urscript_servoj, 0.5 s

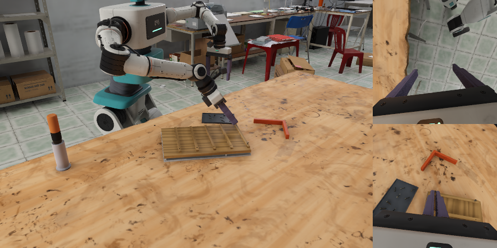R joints 82 58 -99 106 -119 42 30, 570 -215 54, 53 27 -80, 49 -87 3, 6. L joints 102 67 -114 121 -93 77 -50, 376 299 62, 0 1 -100, -97 23 0, 116. Torso joints 305. Base. Camera 751 -1279 580, -30 84 -45, 94 34 0
servoj([1.4240, 1.0064, -1.7363, 1.8432, -2.0710, 0.7404, 0.5259]) # right
rq_move(243) # right
servoj([1.7870, 1.1758, -1.9955, 2.1201, -1.6239, 1.3383, -0.8728]) # left
rq_move(24) # left
set_torso([0.305])
set_base([0.000, 0.000, 0.0000])

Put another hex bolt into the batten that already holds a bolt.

servoj([1.4092, 1.0005, -1.7378, 1.8374, -2.0887, 0.7310, 0.5362]) # right
rq_move(255) # right
set_base([0.000, 0.000, -0.0002])
